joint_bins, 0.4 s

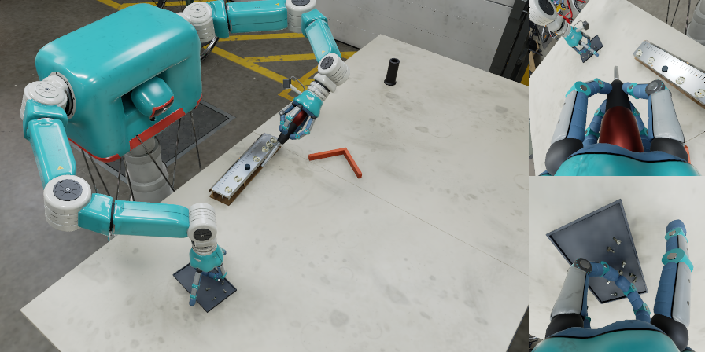R joints 73 46 -79 78 -95 75 -148, 536 -235 20, 0 0 -100, 97 26 0, 0, tips 0 -6 109, 82 0 119, 0 5 109, -85 0 118. L joints 81 64 -76 89 -37 63 -154, 486 157 221, -15 -75 -64, -99 8 14, 22, tips 0 19 121, 18 0 120, 0 -17 120, -18 0 121. Torso joints 390. Base. Camera 1098 -713 1091, -45 56 -70, 78 63 0

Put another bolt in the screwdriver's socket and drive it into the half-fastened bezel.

129 128 128 128 128 129 128 0 128 128 128 123 128 130 128 128 128 127 128 128 128 128 128 128 128 128 128 15 128 128 128 128 128 128 128 128 128 128 128 128 129 128 128 128
